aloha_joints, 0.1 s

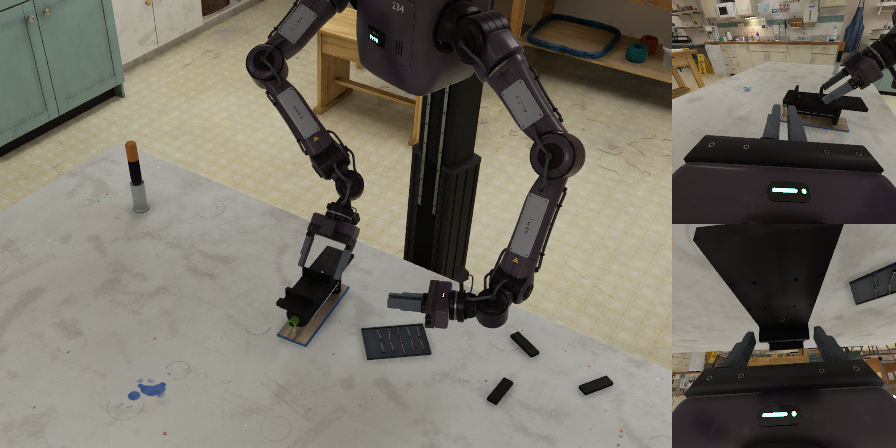R joints 57 4 -118 82 -6 -57 -74, 436 138 114, 65 28 -71, -41 91 -2, 85. L joints 4 61 -64 61 47 61 -113, 414 368 167, 63 -77 -10, -77 -63 -10, 10. Torso joints 889. Base. Camera 1302 1258 1332, -50 -62 -61, -78 62 1
[0.064, 1.068, -1.123, 1.064, 0.813, 1.066, -1.969, 0.09, 0.990, 0.065, -2.054, 1.425, -0.097, -0.999, -1.290, 0.77, 0.889, 0.000, 0.000, 0.000]

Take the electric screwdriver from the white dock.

[0.064, 1.069, -1.124, 1.067, 0.814, 1.063, -1.969, 0.09, 1.000, 0.141, -2.009, 1.532, -0.108, -1.038, -1.261, 0.77, 0.889, 0.000, 0.000, 0.000]
